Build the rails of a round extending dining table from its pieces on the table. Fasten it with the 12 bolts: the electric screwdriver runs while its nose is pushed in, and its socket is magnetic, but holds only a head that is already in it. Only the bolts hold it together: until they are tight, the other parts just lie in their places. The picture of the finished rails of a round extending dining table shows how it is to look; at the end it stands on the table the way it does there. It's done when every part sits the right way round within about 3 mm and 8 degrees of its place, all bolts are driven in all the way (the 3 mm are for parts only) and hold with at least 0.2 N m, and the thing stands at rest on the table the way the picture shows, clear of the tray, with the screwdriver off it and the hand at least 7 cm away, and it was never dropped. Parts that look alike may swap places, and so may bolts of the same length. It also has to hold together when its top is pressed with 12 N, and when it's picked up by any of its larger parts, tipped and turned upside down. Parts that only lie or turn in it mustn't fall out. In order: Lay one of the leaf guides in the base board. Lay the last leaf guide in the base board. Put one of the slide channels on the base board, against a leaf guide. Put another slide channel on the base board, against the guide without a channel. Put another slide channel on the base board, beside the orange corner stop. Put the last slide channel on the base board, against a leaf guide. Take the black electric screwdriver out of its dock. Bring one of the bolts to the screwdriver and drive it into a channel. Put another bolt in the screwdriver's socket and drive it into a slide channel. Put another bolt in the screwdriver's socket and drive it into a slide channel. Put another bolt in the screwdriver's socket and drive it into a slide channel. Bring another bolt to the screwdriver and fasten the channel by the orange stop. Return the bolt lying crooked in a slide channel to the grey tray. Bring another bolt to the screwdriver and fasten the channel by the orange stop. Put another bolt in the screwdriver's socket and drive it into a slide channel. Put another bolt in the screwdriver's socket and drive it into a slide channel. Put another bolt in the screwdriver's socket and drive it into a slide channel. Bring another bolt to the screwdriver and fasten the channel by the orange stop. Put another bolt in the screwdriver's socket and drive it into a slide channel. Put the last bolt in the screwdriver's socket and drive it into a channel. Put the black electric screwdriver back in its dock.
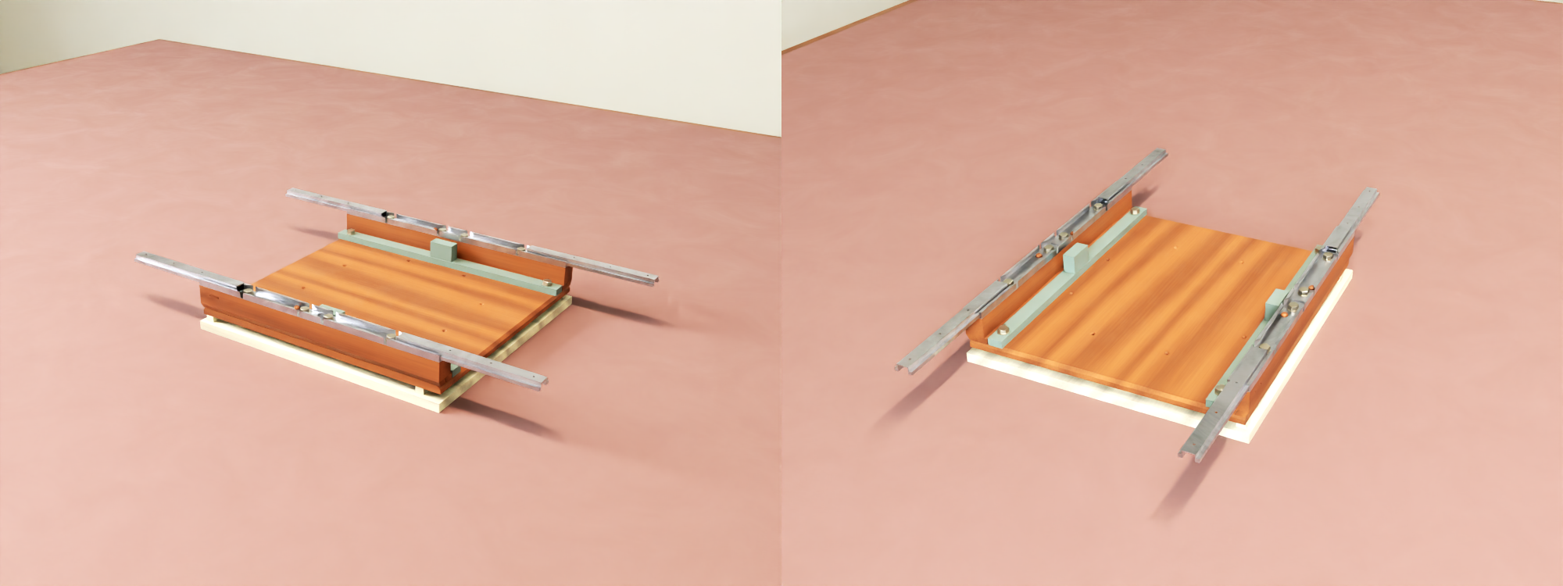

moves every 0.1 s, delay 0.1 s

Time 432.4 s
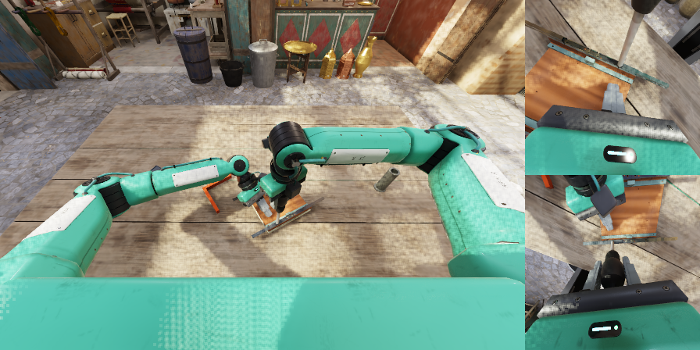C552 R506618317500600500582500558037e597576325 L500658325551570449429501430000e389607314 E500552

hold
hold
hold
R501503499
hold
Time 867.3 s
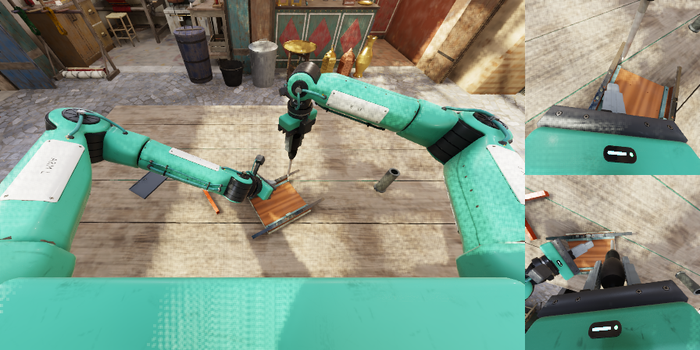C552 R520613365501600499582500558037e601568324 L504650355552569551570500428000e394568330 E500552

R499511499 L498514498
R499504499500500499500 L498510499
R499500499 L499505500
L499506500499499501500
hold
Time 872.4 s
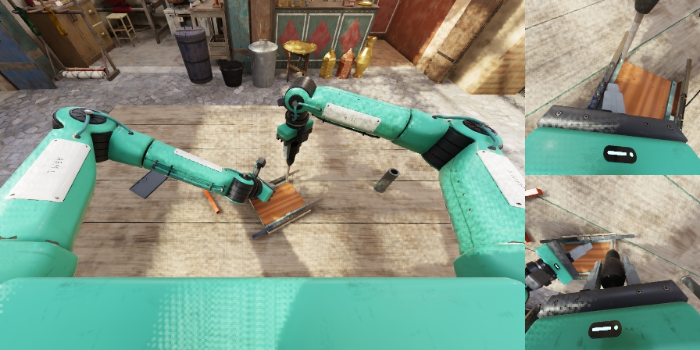C552 R519619365501600498582500558037e601572324 L504654355551570550570500428000e396568331 E500552

R500501499
hold
R501500500
R501500500
R501501501
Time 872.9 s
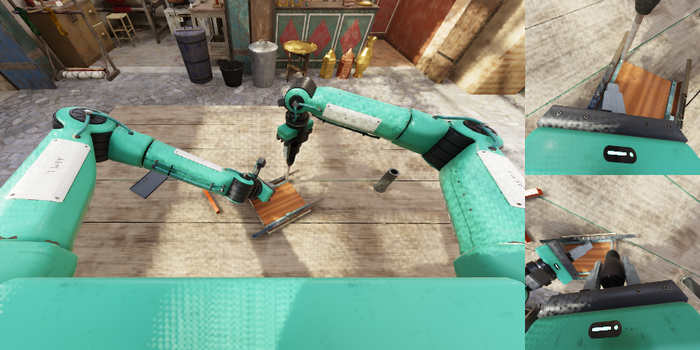C552 R519620365500600498582501558037e601572324 L504655355551570550570500428000e396568331 E500552

hold
R500501501
R499501501
hold
R498501500
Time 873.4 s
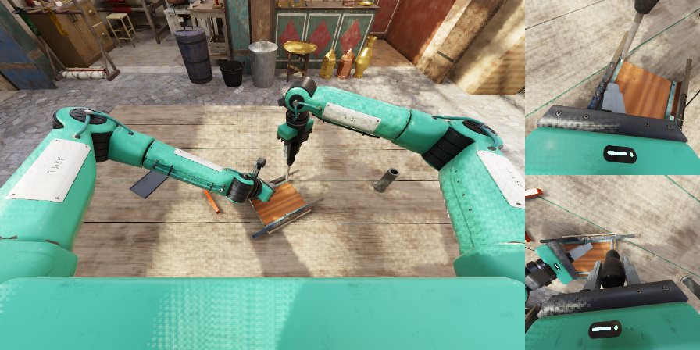C552 R519620366501600498582501558037e601572324 L504655355551570550570500428000e396568331 E500552

R499501499
R499500498
R500501498
R501501498
R502501499
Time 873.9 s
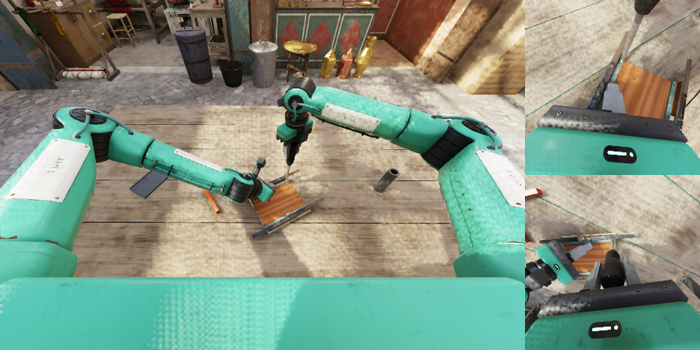C552 R519620365501600499582500558037e601572324 L504655355551570550570500428000e396568331 E500552

R502501500
R500501501
hold
hold
hold
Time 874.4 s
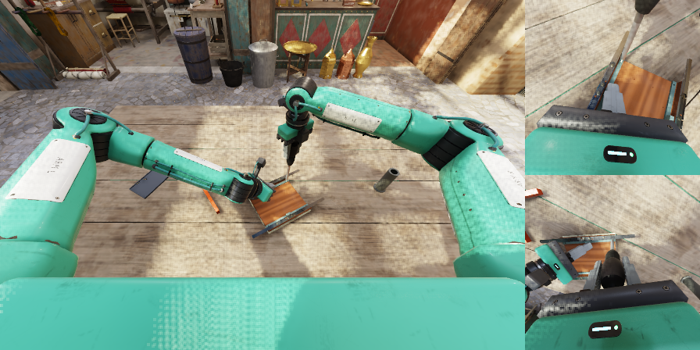C552 R519620366500600498582501558037e601572324 L504655355551570550570500428000e396568331 E500552

hold
hold
hold
Re497509500
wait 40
R500500500500500499500
R499500500
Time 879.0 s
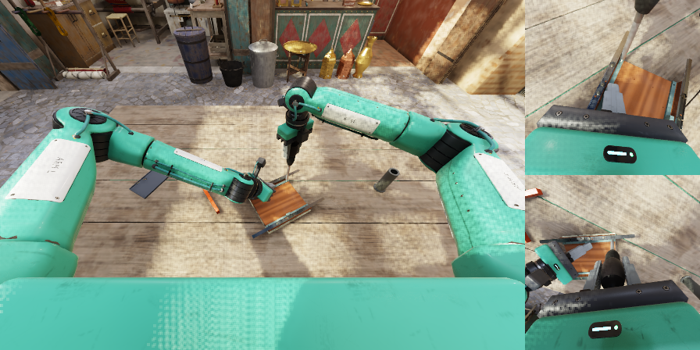C552 R519620366500600498582501558037e601574324 L504654355551570550570500428000e396568331 E500552

R499501500
hold
R499499499
R500499498
R500500498
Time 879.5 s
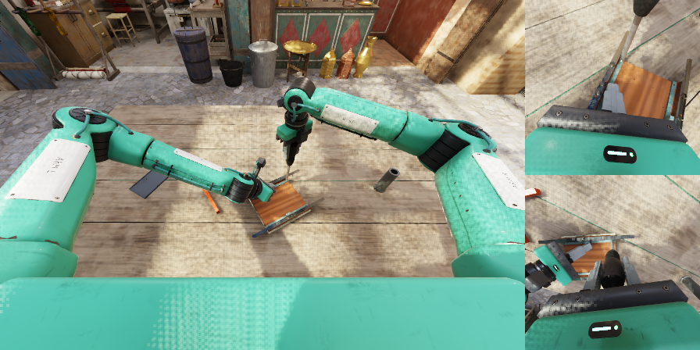C552 R519620366502600498582500558037e600574324 L504654355551570550570500428000e396568331 E500552

R501500499500500500500
R501500499
R501500500
R501500501
R500500501
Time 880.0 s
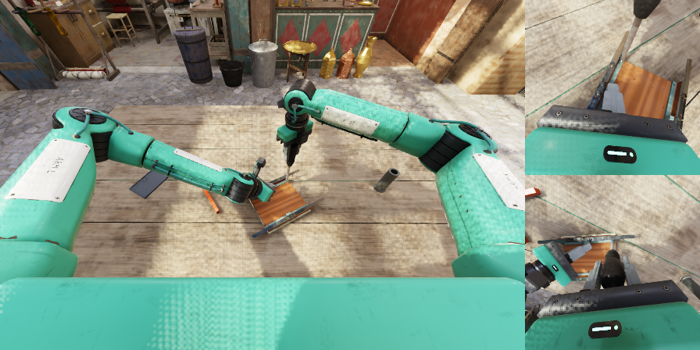C552 R519621365501600499582500558037e601575323 L504654355551570550570500428000e396568331 E500552

R499500501
R499501500
R499501499
R499501498
R499501498
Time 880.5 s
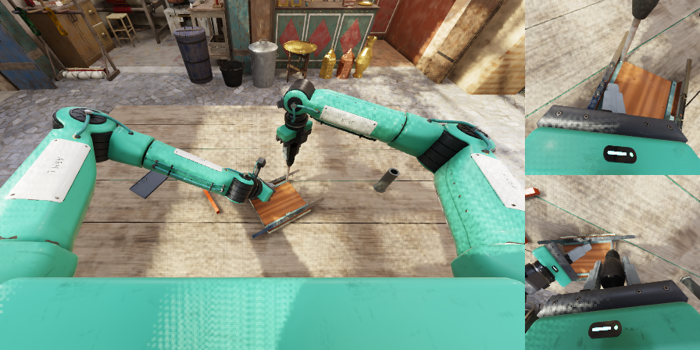C552 R519621366502600498582500558037e600575324 L504654355551570550570500428000e396568331 E500552

R500501498
R501501498
hold
R501501500
hold
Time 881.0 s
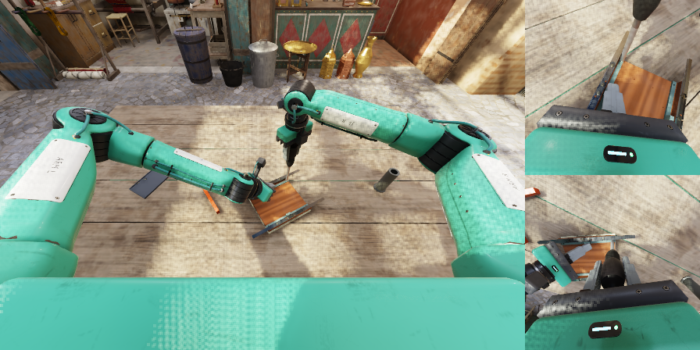C552 R519621365501600499582500558037e601575324 L504654355551570550570500428000e396568331 E500552

hold
hold
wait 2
Re497507500
hold
hold
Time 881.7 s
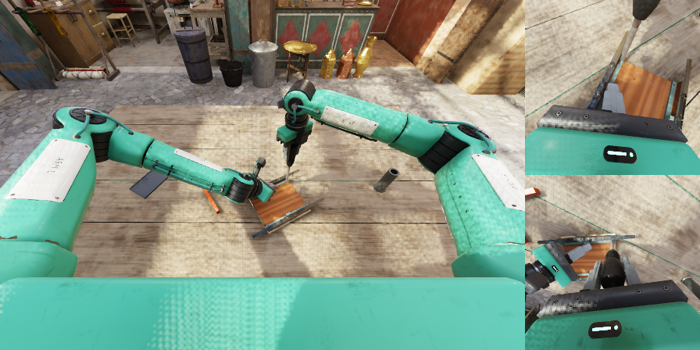C552 R519621366501600499582500558037e600576323 L504655355551570550570500428000e396568331 E500552

R500502500
R499504500
R499505499
hold
hold
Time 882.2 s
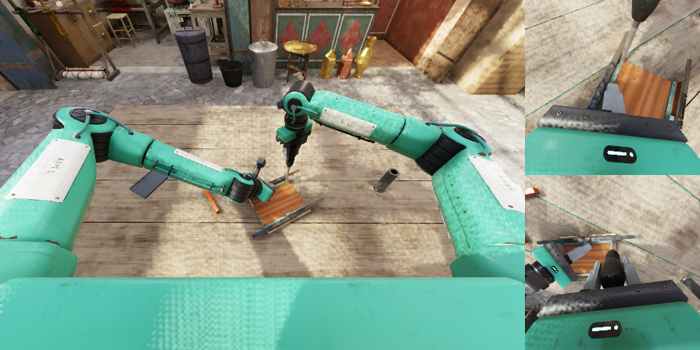C552 R519622366502600498582500558037e600577324 L504655355551570550570500428000e396568331 E500552

hold
R500504500
hold
hold
hold
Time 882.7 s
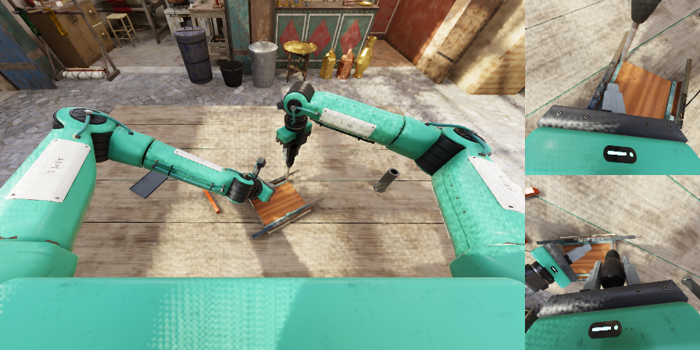C552 R519622366501600498582500558037e600577324 L504655355551570550570500428000e396568331 E500552

hold
R500504499
R500499500 L500500500500500500514
L502499500500500500505
hold
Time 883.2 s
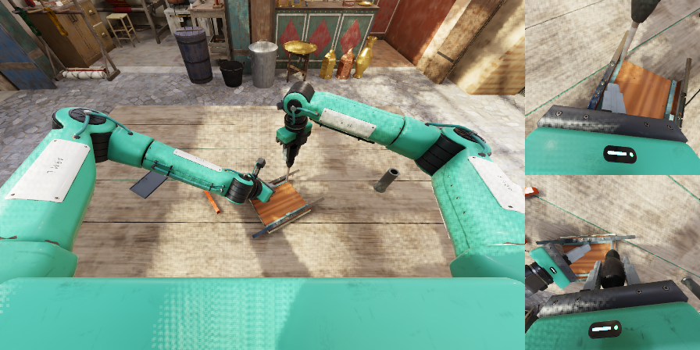C552 R519622366502600498582500558037e600577324 L504654355551570550570500428008e396568331 E500552

hold
hold
L501499499
hold
hold
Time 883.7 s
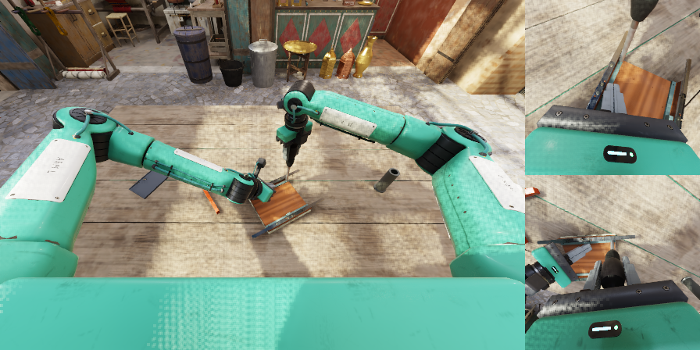C552 R519622365501600498582500558037e600577323 L504654355551570550570500428000e396568331 E500552

hold
hold
hold
hold
hold
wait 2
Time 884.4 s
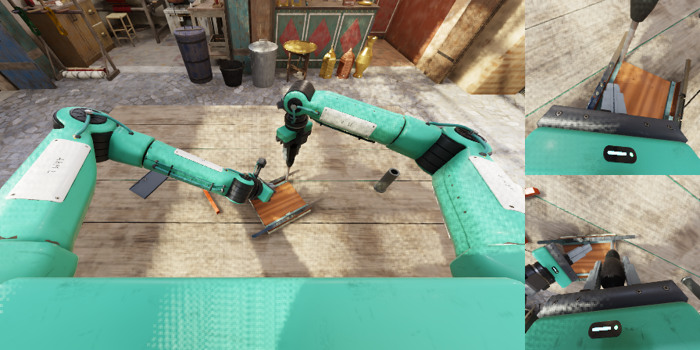C552 R519622365501600498582500558037e600577323 L504654355551570550570500428000e396568331 E500552

hold
hold
hold
hold
hold
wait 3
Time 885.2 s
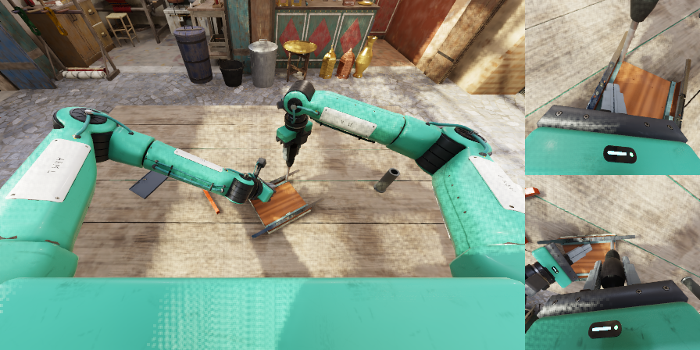C552 R519622365501600498582500558037e600577323 L504654355551570550570500428000e396568331 E500552

hold
hold
hold
hold
hold
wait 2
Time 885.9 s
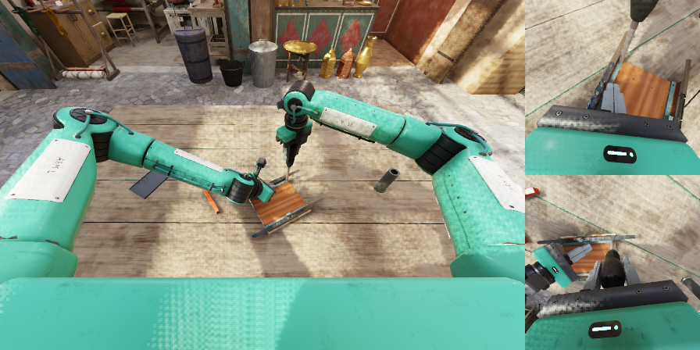C552 R519622365501600498582500558037e600577323 L504654355551570550570500428000e396568331 E500552

hold
hold
hold
hold
hold
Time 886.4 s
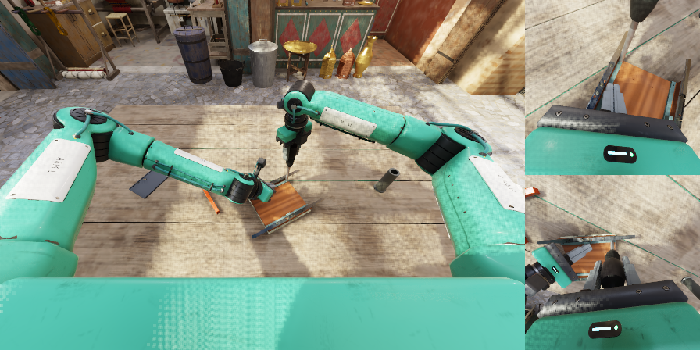C552 R519622365501600498582500558037e600577323 L504654355551570550570500428000e396568331 E500552

hold
hold
hold
hold
hold
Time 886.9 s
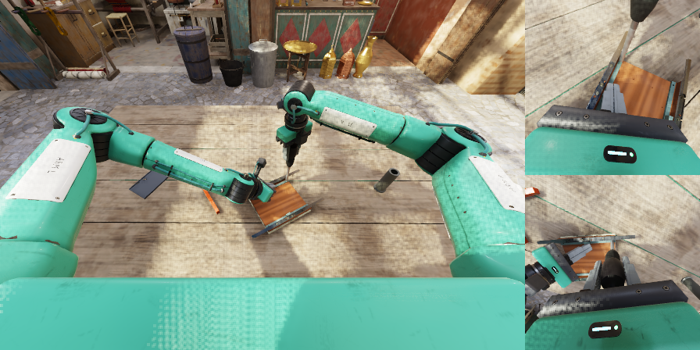C552 R519622365501600498582500558037e600577323 L504654355551570550570500428000e396568331 E500552

hold
hold
hold
hold
hold
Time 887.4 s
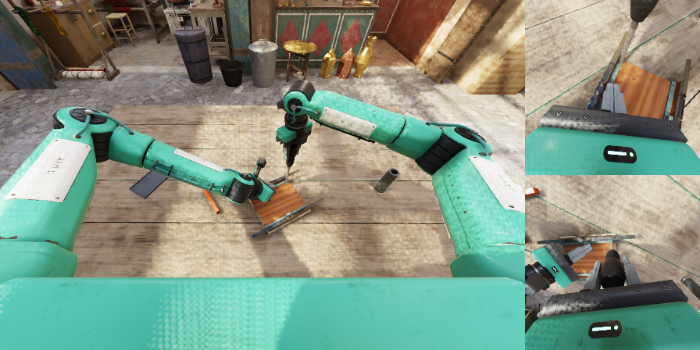C552 R519622365501600498582500558037e600577323 L504654355551570550570500428000e396568331 E500552

hold
hold
hold
hold
hold
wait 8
